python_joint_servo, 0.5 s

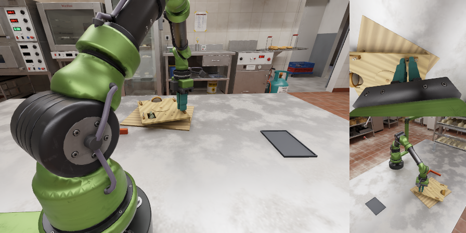R joints 35 43 22 84 -36 66 -143, 465 -170 58, 0 -1 -100, -89 -45 0, 11. Camera -174 -122 314, 90 -2 -43, -3 -100 -1
arm.servo_j([0.603, 0.753, 0.384, 1.462, -0.636, 1.158, -2.488])
arm.gripper.move(0.011)

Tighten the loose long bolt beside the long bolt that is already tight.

arm.servo_j([0.632, 0.757, 0.424, 1.466, -0.668, 1.162, -2.680])
